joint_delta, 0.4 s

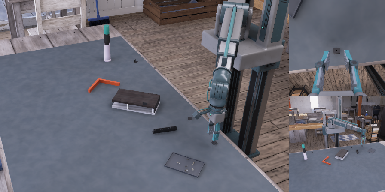R joints -49 78 80 76 0 -79 -124, 447 454 57, 0 1 -100, -13 -99 -1, 35. Torso joints 680. Base. Camera 1324 1510 1097, -38 -75 -54, -90 44 2

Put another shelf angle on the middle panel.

R501498500500500502480503
